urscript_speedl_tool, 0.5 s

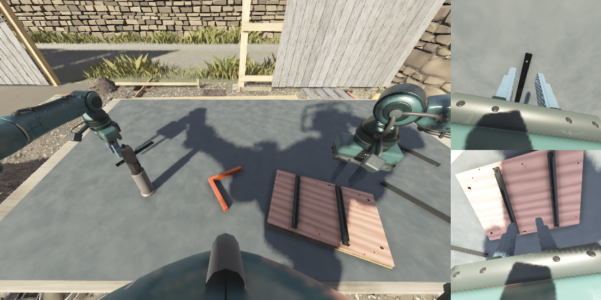R 306 353 271, 0 100 -1, -94 0 34, 34. L -418 447 470, 0 100 -1, -83 0 56, 34. Base. Head 0 43. Camera 504, 0 68 73, 100 0 0

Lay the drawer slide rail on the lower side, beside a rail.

speedl(in_tool([0.000, 0.000, 0.000, 0.00, 0.00, 0.00]), a=5) # right
rq_move(175) # right
speedl(in_tool([-0.002, 0.002, 0.077, 0.00, 0.00, 0.00]), a=5) # left
rq_move(175) # left
set_base([0.000, 0.000, 0.000])
set_head([0.00, 0.00])
